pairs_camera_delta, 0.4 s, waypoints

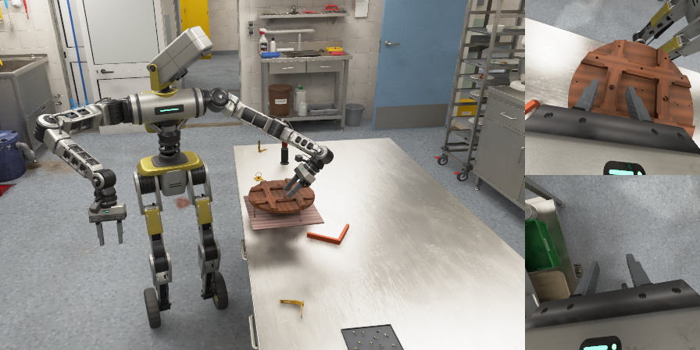R -504 219 1431, 6 98 17, -99 9 -14, 49. L 106 66 1772, -69 71 18, -18 -40 90, 49. Base. Camera 926, -1 -91 -42

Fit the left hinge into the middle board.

R: position x=+0 y=+0 z=+0 | L: position x=-21 y=-39 z=-43 rotation rx=+8.5 ry=-12.6 rz=-8.1
